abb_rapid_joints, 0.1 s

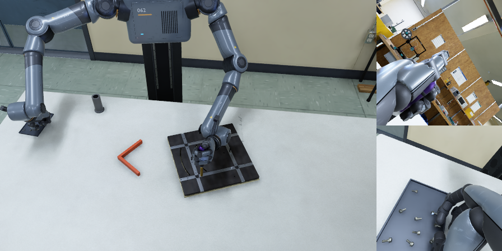R joints 31 80 -61 79 97 -92 -147, 358 -577 18, -2 -23 -97, -89 45 -9, 3, tips 17 33 107, 25 60 109, 6 43 75, -13 41 66. L joints 29 30 -48 67 37 37 96, 692 88 183, 25 -94 23, -93 -30 -20, 0, tips 70 -93 79, 25 -47 84, 6 -37 74, -13 -38 73. Torso joints 658. Base. Camera 1411 43 1087, -69 5 -73, 7 100 0
T_ROB_R: MoveAbsJ [31.1,80.2,-61.1,78.6,96.8,-91.6,-146.8], vmax, fine, tool0;
T_ROB_R: g_MoveTo 2.5;
T_ROB_R: Set_thumb [16.9,32.6,107.3];
T_ROB_R: Set_index [25.1,59.8,109.1];
T_ROB_R: Set_middle [5.6,43.4,74.7];
T_ROB_R: Set_ring [-13.2,40.7,66.1];
T_ROB_L: MoveAbsJ [29.3,30.2,-47.8,66.8,37.2,37.1,96.2], vmax, fine, tool0;
T_ROB_L: g_MoveTo 0.0;
T_ROB_L: Set_thumb [70.3,-93.3,79.1];
T_ROB_L: Set_index [24.6,-47.2,84.0];
T_ROB_L: Set_middle [5.6,-36.5,73.6];
T_ROB_L: Set_ring [-12.8,-38.2,73.2];
Set_torso [658.4];
Set_base [0.0,0.0,0.0];

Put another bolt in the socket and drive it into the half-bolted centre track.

T_ROB_R: MoveAbsJ [31.0,80.4,-61.1,79.0,96.9,-91.6,-146.6], vmax, fine, tool0;
T_ROB_R: Set_thumb [16.8,32.6,107.3];
T_ROB_R: Set_index [25.4,59.3,109.1];
T_ROB_R: Set_middle [5.6,43.4,74.8];
T_ROB_R: Set_ring [-13.4,40.6,65.6];
T_ROB_L: MoveAbsJ [29.0,29.9,-48.0,66.2,37.6,37.1,96.6], vmax, fine, tool0;
T_ROB_L: Set_thumb [67.2,-95.3,79.3];
T_ROB_L: Set_index [24.7,-46.4,81.3];
T_ROB_L: Set_middle [5.6,-37.5,69.6];
T_ROB_L: Set_ring [-12.8,-38.2,69.3];
